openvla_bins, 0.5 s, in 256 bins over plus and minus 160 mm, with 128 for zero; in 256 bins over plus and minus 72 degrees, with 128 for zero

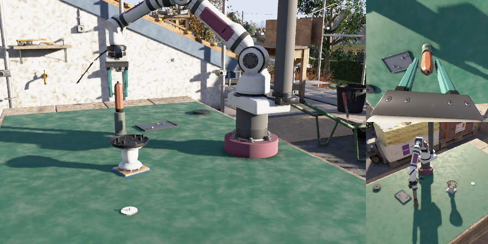R -235 -103 1407, 0 97 25, -99 3 -13, 44. Camera 391, -1 -97 -24

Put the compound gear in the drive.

132 71 93 128 125 127 56
